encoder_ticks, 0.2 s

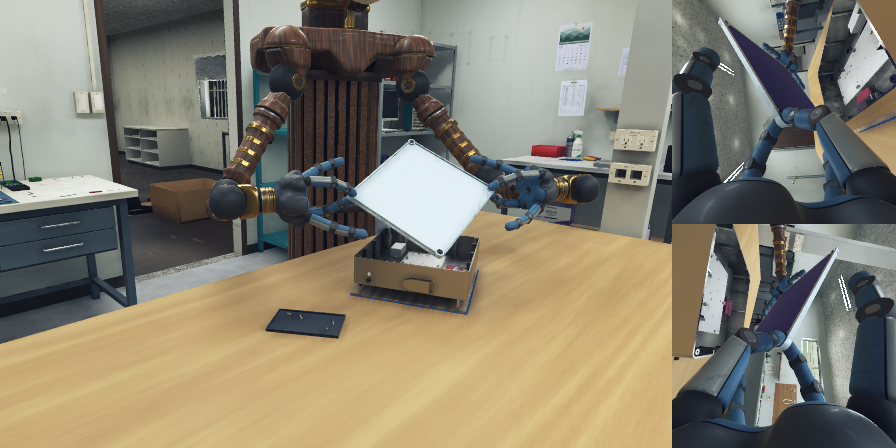R joints 65 35 -58 86 121 -88 -39, 668 -247 994, 10 99 2, 59 -7 80, 0, tips 0 -12 178, 116 0 177, 0 8 177, -116 0 177. L joints 44 40 -51 75 121 -91 -42, 710 134 995, -11 -99 2, -60 5 -80, 2, tips 0 10 178, 115 0 177, 0 -12 178, -116 0 176. Torso joints 300. Base. Camera 1654 -654 1198, -91 34 -25, 35 94 1
2787,2451,1387,3022,3428,1045,1599,0,0,-12,178,116,0,177,0,8,177,-116,0,177,2551,2504,1469,2896,3430,1018,1567,2,0,10,178,115,0,177,0,-12,178,-116,0,176,300,0,0,2048

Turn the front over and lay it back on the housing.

2776,2435,1400,2995,3405,1025,1477,0,-1,13,162,115,0,177,1,-22,154,-116,0,177,2539,2487,1486,2868,3412,1004,1437,0,0,-14,161,115,0,177,1,21,153,-117,0,176,301,0,0,2048
